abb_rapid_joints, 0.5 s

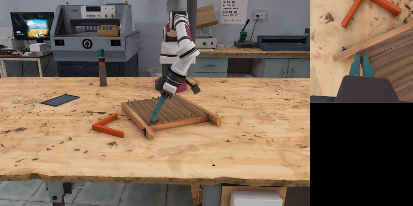R joints -4 71 43 -53 88 81, 543 -72 56, -7 -44 -89, -100 7 5, 6. Camera 1349 -32 384, -94 -4 -33, -4 100 -1
MoveAbsJ [-3.7,70.8,43.3,-52.8,88.0,80.6], vmax, fine, tool0;
g_MoveTo 6.0;

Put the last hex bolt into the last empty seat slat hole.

MoveAbsJ [-3.4,71.2,43.4,-52.6,87.3,80.9], vmax, fine, tool0;
g_MoveTo 3.4;
